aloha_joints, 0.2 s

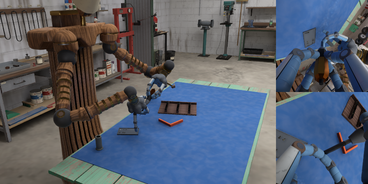R joints 61 52 -91 120 84 -78 45, 525 -46 136, -11 63 -77, 98 18 0, 0, tips 0 -6 163, 126 0 171, -1 6 162, -127 0 172. L joints 62 52 -80 117 99 -82 -152, 545 71 234, -15 -77 -62, 94 -31 16, 25, tips 0 21 179, 22 0 178, 0 -24 179, -22 0 178. Torso joints 317. Base. Camera 1338 -1448 866, -48 81 -33, 87 50 -3
[1.075, 0.908, -1.392, 2.045, 1.726, -1.423, -2.651, 0.13, 0.000, 0.021, 0.179, 0.022, 0.000, 0.178, 0.000, -0.024, 0.179, -0.022, 0.000, 0.178, 1.065, 0.904, -1.591, 2.086, 1.458, -1.368, 0.781, 0.00, 0.000, -0.006, 0.163, 0.126, 0.000, 0.171, -0.001, 0.006, 0.162, -0.127, 0.000, 0.172, 0.317, 0.000, 0.000, 0.000]

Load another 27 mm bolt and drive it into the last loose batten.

[1.074, 0.907, -1.391, 2.044, 1.728, -1.423, -2.651, 0.05, 0.003, -0.006, 0.162, -0.009, 0.001, 0.158, -0.001, 0.014, 0.154, 0.008, 0.000, 0.159, 1.088, 0.897, -1.606, 2.086, 1.454, -1.370, 0.762, 0.00, 0.000, -0.004, 0.162, 0.131, 0.000, 0.168, 0.000, 0.004, 0.160, -0.132, 0.000, 0.168, 0.317, 0.000, 0.000, 0.000]
